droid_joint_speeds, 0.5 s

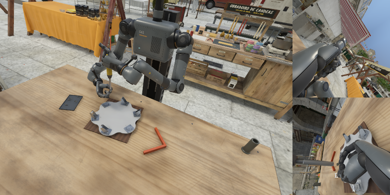R joints -7 23 -9 114 89 -56 48, 480 -65 128, -16 98 10, 88 19 -44, 0, tips 17 40 107, 24 53 109, 6 44 68, -13 41 61. L joints 24 14 -19 113 107 -59 36, 436 -110 371, -69 -71 14, -72 68 -14, 0, tips 70 -93 79, 24 -38 70, 6 -37 69, -12 -33 65. Torso joints 638. Camera 1036 405 690, -72 -30 -63, -46 88 11

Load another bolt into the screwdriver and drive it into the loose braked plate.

[-0.35, -0.18, -0.15, 0.33, -0.67, 0.50, 0.38, 1.00, 0.000, 0.000, 0.000, 0.000, 0.000, 0.000, 0.000, 0.000, 0.000, 0.000, 0.000, 0.000, 0.00, 0.00, 0.00, -0.01, 0.00, 0.00, 0.00, 1.00, 0.000, 0.000, 0.000, 0.000, 0.000, 0.000, 0.000, 0.000, 0.000, 0.000, 0.000, 0.000, 0.000]
